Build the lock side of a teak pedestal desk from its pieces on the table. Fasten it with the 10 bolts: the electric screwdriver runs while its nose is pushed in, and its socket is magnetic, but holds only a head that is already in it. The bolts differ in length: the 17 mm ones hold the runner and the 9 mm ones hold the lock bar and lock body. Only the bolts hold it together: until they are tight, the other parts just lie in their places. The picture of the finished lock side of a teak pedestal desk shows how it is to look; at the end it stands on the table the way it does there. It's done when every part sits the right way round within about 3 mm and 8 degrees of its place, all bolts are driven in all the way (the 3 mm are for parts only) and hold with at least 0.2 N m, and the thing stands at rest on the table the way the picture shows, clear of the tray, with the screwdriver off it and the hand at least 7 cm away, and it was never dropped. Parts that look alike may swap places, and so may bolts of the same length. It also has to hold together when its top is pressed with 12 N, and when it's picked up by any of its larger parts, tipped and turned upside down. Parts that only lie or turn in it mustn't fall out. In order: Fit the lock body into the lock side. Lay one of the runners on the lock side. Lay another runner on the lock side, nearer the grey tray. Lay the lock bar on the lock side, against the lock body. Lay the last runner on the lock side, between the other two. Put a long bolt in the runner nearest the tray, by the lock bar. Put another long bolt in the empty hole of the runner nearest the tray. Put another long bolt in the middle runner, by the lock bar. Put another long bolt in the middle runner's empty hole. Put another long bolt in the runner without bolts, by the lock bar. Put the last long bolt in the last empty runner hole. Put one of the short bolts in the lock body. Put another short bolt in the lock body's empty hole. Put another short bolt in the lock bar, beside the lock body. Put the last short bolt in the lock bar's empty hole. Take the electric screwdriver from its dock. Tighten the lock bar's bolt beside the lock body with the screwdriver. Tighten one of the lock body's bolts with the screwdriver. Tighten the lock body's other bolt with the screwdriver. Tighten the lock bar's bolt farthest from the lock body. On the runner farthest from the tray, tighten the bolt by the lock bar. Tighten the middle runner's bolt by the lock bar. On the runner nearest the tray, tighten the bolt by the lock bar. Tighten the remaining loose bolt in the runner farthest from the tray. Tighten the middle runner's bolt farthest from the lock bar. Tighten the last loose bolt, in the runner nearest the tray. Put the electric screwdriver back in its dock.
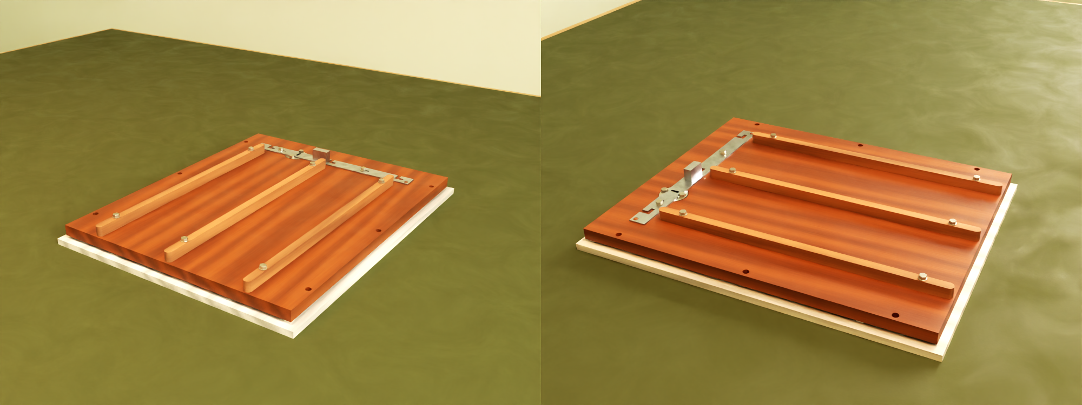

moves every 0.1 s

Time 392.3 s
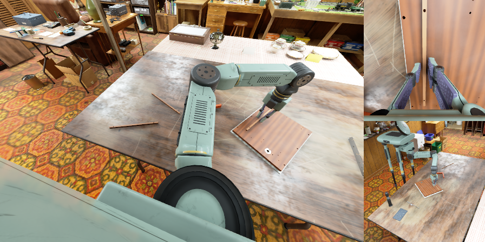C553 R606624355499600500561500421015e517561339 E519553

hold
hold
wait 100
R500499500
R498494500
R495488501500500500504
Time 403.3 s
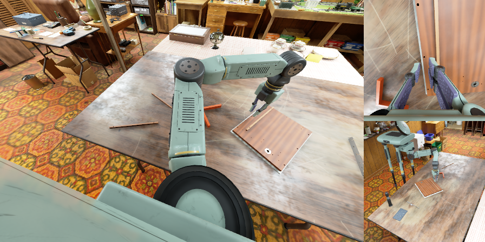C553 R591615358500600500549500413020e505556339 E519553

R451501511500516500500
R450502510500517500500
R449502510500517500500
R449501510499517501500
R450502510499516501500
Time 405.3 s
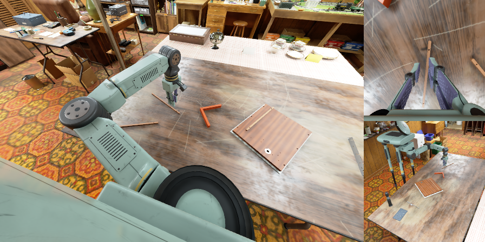C553 R486619377501600500436500423020e434566304 E519553

R478500505500508501500
R490500502
hold
hold
hold
hold
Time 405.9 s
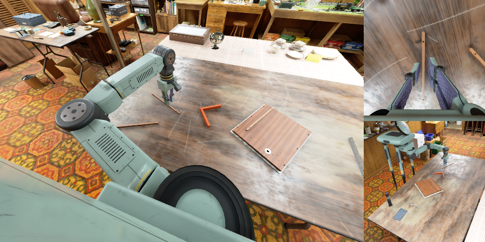C553 R482619378500600500432500426020e433566302 E519553

hold
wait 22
R499501501
R496503504
R492506509
R487511515
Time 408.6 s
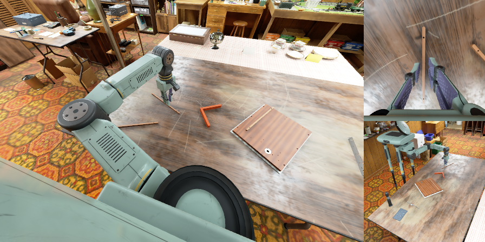C553 R479620381500600500432500426020e433567303 E519553

R483516519
R483519517
R487517512
R493513507501500500500
R498508503
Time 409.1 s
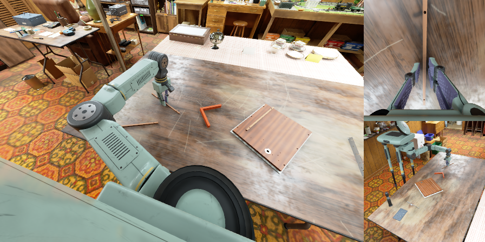C553 R473629387500600500432500426020e434571305 E519553

R500504500
hold
R500500500
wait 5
R500500500500500500480
hold
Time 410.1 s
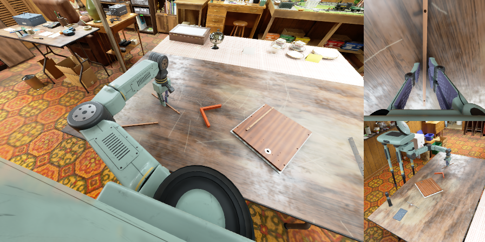C553 R473629387500600500432500426019e434571305 E519553

hold
hold
hold
hold
hold
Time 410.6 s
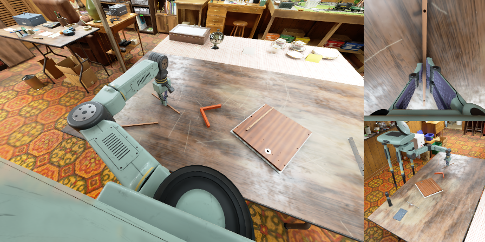C553 R473629387500600500432500426007e434571305 E519553

hold
hold
hold
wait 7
R500498500
R500493500
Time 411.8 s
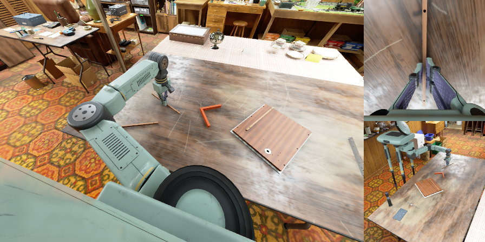C553 R473629387500600500432500426006e434571305 E519553

R500487500
R502479499
R506474497500498500500
R517478493500496500500
R528486488500493500500
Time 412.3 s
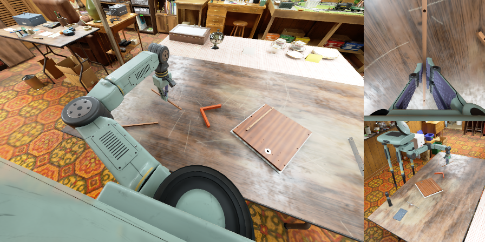C553 R476619386500600501435501424006e435566305 E519553

R537494484499490500500e504499505
R544497481499489500500
R547500480499488500500
R547500480500488500500
R546500480500488499500
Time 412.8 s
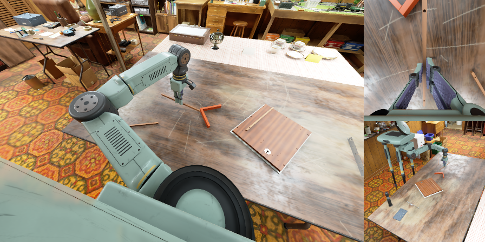C553 R499618376499600500451500413006e438565309 E519553

R547500481500488499500
R547501481500488499500
R547502481499489500500
R547501481499488499500
R546499482500488499500
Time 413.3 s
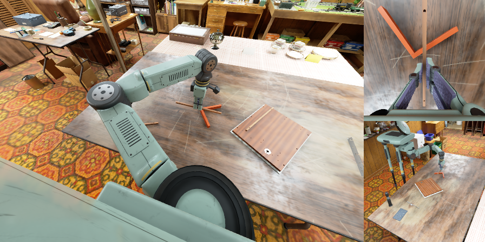C553 R524618366499600500471500404006e448563318 E519553

R545499482500488500500
R546500480500488500500
R545501480500489500500
R546501479500488499500
R547501480500488499500
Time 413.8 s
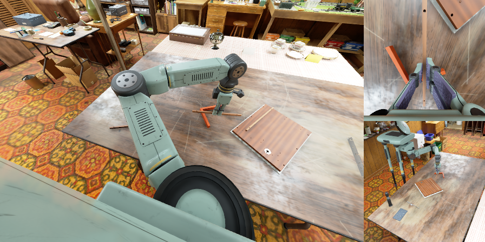C553 R548618356499600500493500400006e462560328 E519553

R547500480500488500500
R548500480500488500500e540499516
R548500480500489499500
R547500481500489499500
R545499482500488500500
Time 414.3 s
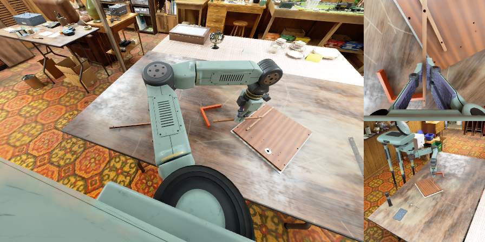C553 R574617346499600500514500401006e484557336 E519553

R545500481500488500500
R546500480500489499500
R548500479500488499500
R547499480500488499500
R546500480501488500500
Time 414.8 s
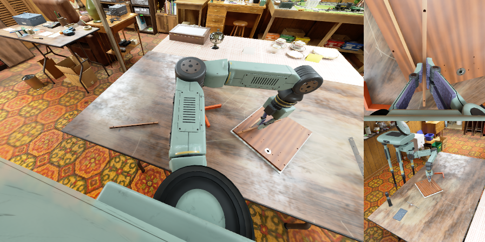C553 R598617336499600499536500407006e508556339 E519553

R546500480501488500500
R547499480500489499500
R548499481500489499500
R546500482500489499500
R541503483501490499500
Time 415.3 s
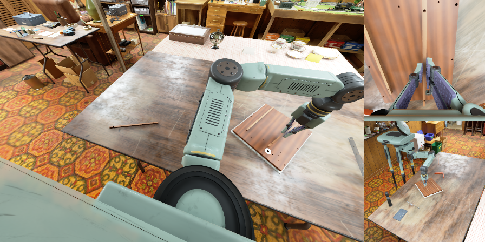C553 R623617326499600499555500416006e534555334 E519553

R529508488501493499500
R517511493500495499500
R507511498
R502509500
hold
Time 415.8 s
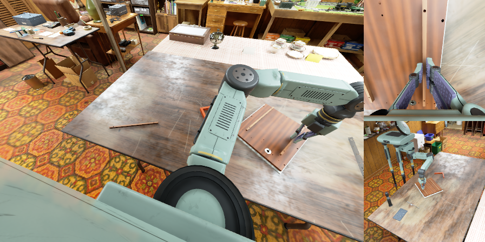C553 R632622322499600499562500421006e542558331 E519553

hold
hold
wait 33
R499501500
R499503500
R500504500
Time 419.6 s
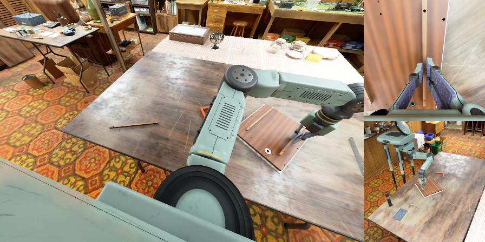C553 R632623322500600499561500421006e542558332 E519553

R500504500
R500504500
R500503500
R500500500
hold
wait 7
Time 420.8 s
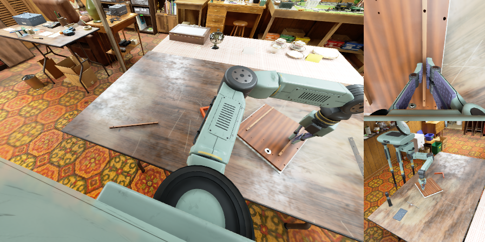C553 R632624322500600499561500421006e542559332 E519553

R500500500500500500514
R500500500500500500509
hold
hold
hold
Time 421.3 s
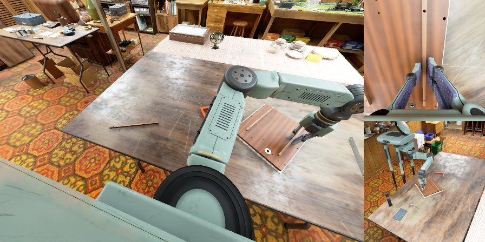C553 R632624322500600499561500421016e542559332 E519553

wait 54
R500499500
R500485500
R500468500501500500500
R500470500
R500487500
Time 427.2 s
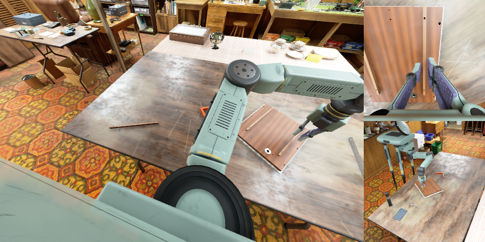C553 R632614322500600500561500421016e542554331 E519553

hold
hold
hold
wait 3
B500497500
B500492500
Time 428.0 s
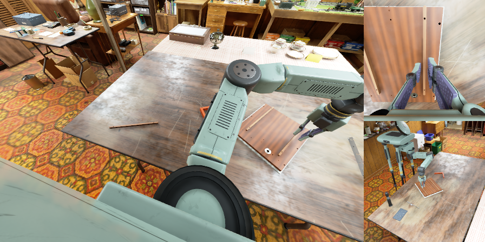C553 R632614322500600500561500421016e542554331 E519553

B500486500
B500481500
B500477500
B501473500
B501468499
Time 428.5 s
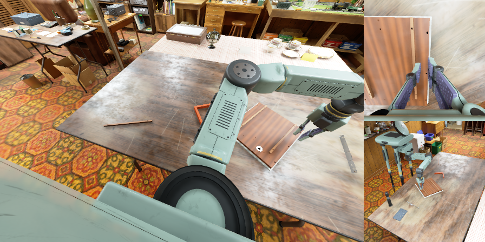C553 R632614322500600500561500421016e543554330 E519553

B501464499
B500461500
B500460500
B500458500
B501457499
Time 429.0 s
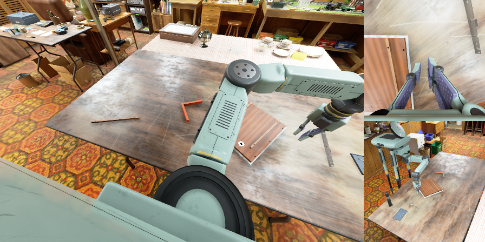C553 R632614322500600500561500421016e542554331 E519553

B501456499
B501457500
B501458500
B500460500
B500462500
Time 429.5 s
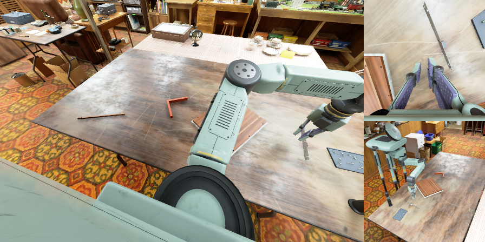C553 R632614322500600500561500421016e542554331 E519553

B500465500
B501468499
B501472499
B501476500
B500482500
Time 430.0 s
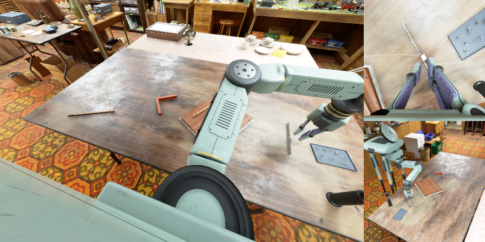C553 R632614322499600500561501421016e542554331 E519553

B500487500
B500492500
hold
hold
hold
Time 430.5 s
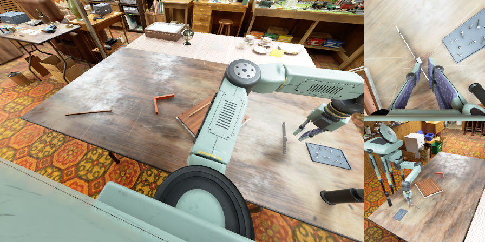C553 R632614322500600500561500421016e542554331 E519553

hold
hold
hold
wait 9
R500500501501498501497
R501500503502495502507
